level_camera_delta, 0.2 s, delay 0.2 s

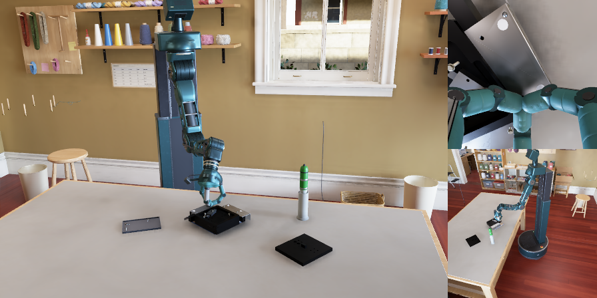R -70 738 1557, 1 100 0, 30 -1 95, 0, tips 0 -8 136, 7 4 135, -5 3 136. Base. Camera 1548, -1 30 95, 100 3 0

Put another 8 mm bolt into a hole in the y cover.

R500504500t500500499i500499500m501500500 B500500500
